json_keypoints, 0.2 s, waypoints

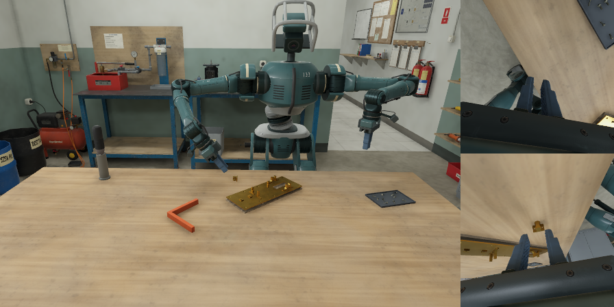R 402 -315 819, 1 62 -79, -100 2 0, 27. L 347 294 901, 0 0 -100, 76 -65 0, 14. Base. Camera 1583 -280 1347, -93 -1 -37, -1 100 0
{"right": {"points": [400.4, -388.6, 913.7, 425.4, -315.3, 819.0, 378.2, -314.2, 819.2]}, "left": {"points": [346.5, 293.8, 1021.0, 359.6, 282.6, 901.0, 334.0, 304.7, 900.9]}, "base": [0.0, 0.0, 0.000]}

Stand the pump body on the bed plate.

{"right": {"points": [399.6, -401.0, 898.5, 425.4, -318.2, 812.3, 378.2, -317.1, 812.2]}, "left": {"points": [346.6, 293.6, 1020.9, 359.8, 282.5, 901.0, 334.2, 304.6, 900.9]}, "base": [0.0, -0.1, 0.000]}
